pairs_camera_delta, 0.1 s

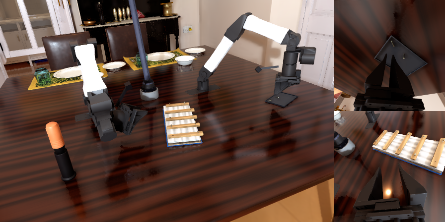R -102 -3 984, 68 13 72, 66 33 -67, 45. L 518 -88 1155, 6 92 39, 40 -38 83, 14. Camera 542, -7 -88 -46

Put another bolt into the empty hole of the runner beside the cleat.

R: position x=+0 y=+0 z=+0 rotation rx=+0.0 ry=+0.0 rz=+0.0 | L: position x=+22 y=-6 z=+21 rotation rx=+2.4 ry=-7.0 rz=-3.8 grip=+1
